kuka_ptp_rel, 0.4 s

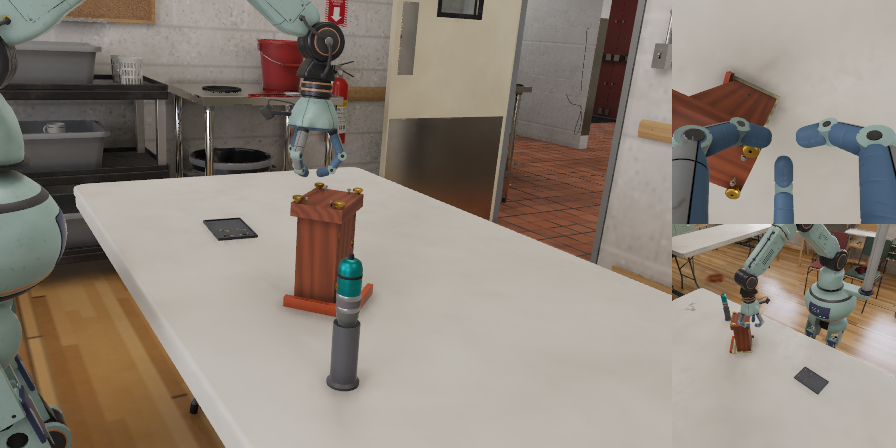R joints 13 40 85 -4 54 -46, 541 -141 211, -7 -5 -100, 82 57 -9, 26, tips 0 -21 132, 18 10 132, -18 10 132. Torso joints 321. Base. Camera -50 -1214 494, 50 81 -29, 86 -51 6

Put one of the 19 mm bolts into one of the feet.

PTP_REL {A1 -3.05, A2 0.90, A3 1.45, A4 0.28, A5 -1.54, A6 18.99}
GRIP(26.4)
